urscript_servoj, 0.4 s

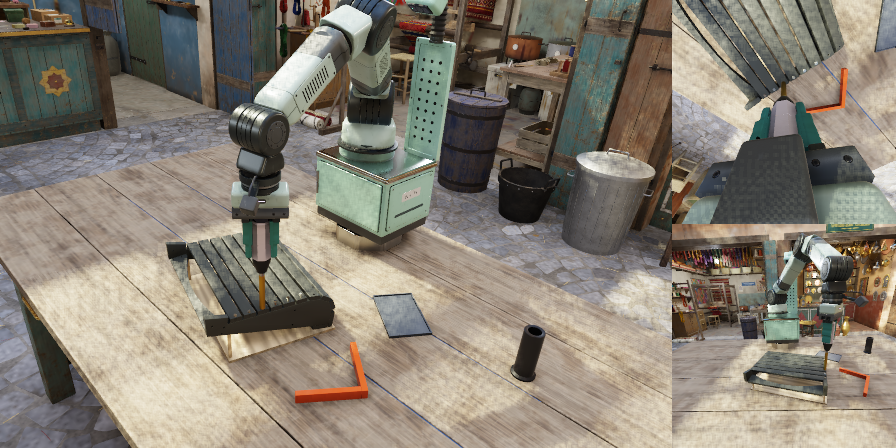R joints -39 47 -26 80 21 59 136, 522 191 238, -1 -2 -100, -80 61 -1, 34. Camera 998 838 713, -63 -62 -47, -71 70 5
servoj([-0.6824, 0.8244, -0.4580, 1.3964, 0.3677, 1.0282, 2.3766])
rq_move(164)

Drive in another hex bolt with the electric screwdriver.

servoj([-0.6832, 0.8258, -0.4575, 1.4044, 0.3687, 1.0184, 2.3757])
rq_move(255)
